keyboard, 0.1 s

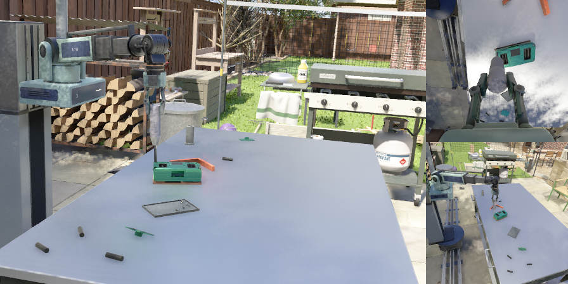R -187 309 1774, 3 100 -2, 100 -3 -6, 37. Base. Camera 555, 1 23 97, 100 -5 0

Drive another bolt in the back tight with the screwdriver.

> a8 f1 w5 k1 l2 x36
